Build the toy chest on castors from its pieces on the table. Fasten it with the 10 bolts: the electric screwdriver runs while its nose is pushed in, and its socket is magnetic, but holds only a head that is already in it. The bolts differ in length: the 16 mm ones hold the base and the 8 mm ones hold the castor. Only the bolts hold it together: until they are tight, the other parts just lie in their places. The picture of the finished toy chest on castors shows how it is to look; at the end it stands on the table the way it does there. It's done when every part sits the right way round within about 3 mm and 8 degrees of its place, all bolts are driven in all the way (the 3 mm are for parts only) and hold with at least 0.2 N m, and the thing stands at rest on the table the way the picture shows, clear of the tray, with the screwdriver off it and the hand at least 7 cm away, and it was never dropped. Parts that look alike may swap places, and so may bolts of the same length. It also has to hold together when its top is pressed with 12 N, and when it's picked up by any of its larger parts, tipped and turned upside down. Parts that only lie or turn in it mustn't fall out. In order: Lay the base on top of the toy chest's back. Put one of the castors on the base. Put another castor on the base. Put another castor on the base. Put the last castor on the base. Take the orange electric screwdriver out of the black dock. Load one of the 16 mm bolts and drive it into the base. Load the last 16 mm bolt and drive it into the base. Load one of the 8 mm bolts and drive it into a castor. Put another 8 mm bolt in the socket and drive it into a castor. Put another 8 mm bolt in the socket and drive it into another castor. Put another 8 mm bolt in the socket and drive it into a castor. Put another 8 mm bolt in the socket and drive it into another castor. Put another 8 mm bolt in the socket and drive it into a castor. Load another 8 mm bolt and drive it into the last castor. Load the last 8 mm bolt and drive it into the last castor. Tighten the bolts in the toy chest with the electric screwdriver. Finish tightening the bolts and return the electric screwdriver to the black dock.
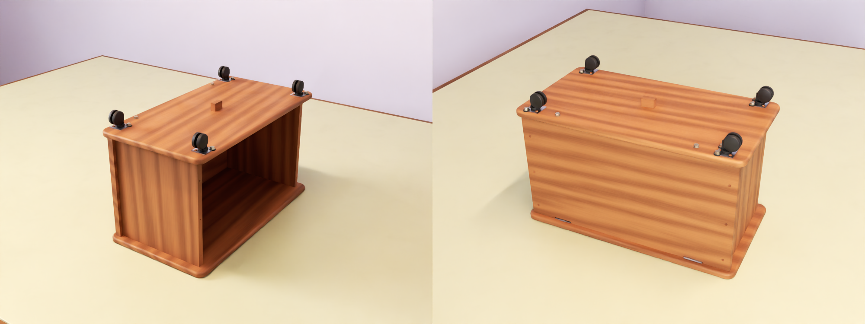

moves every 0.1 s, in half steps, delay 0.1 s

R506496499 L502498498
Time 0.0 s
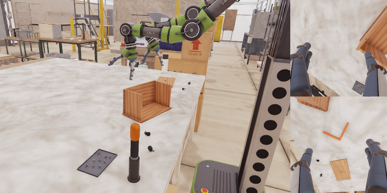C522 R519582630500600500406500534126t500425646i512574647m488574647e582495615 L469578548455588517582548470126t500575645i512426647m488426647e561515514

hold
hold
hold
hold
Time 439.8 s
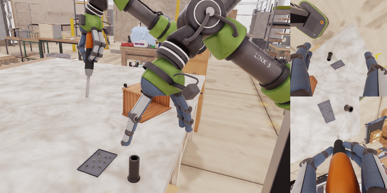C522 R453536427500592462580477445020t500481644i512518645m488518645e544520449 L510560346499600502412500452126t500575645i512426646m488426647e604542346

R463458523488508498500
R484476511
hold
hold
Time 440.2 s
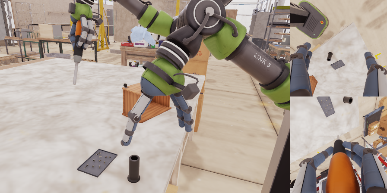C522 R445529432499589454576471442020t500481644i512518645m488518645e536513452 L510560347499600502412500452126t500575645i512426646m488426647e604542346

R504496501500500502500
hold
hold
hold
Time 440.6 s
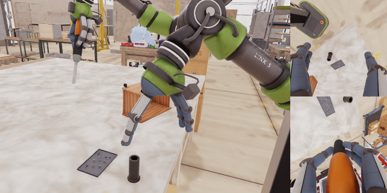C522 R445528432498589454577471442020t500481644i512518645m488518645e536513453 L510560346499600502412500452126t500575645i512426646m488426647e604542346

B500500499
B500503492
B501507478
B503513462
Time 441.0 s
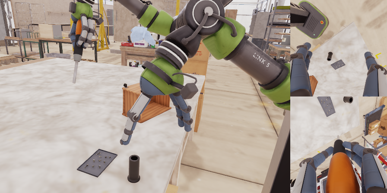C522 R445528434497588453576471441020t500481644i512518645m488518645e537513453 L509560348499600502412500453126t500575645i512426646m488426647e604542346

B504517448
R500498498 B505521437
L500500498 B505523430
B506524427
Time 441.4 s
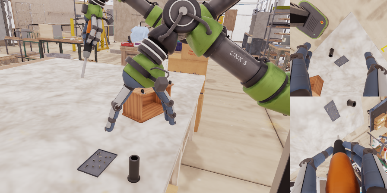C522 R450528454490589455565471430020t500481644i512518645m488518645e543513458 L499560358499600502405500468126t500575645i512426646m488426647e594542342

B505523428
B505521433
B504519442
R504496501 B504515454
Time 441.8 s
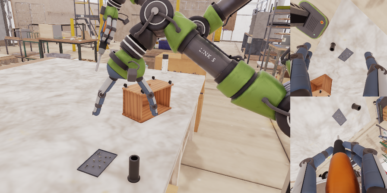C522 R461528478481589457550471418020t500481644i512517645m488518645e553513463 L490560374500600503401500488126t500575645i512426646m488426647e579542339

B502510469
B501505485
hold
hold
